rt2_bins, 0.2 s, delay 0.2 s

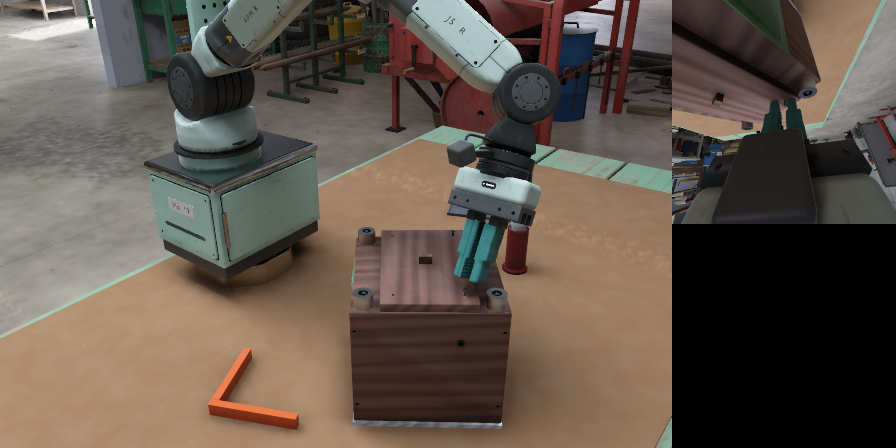R 562 -90 227, 0 -48 -88, 100 1 0, 11. Camera 890 -694 634, -61 66 -45, 75 66 -4

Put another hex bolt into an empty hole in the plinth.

0 111 156 134 128 128 158 225
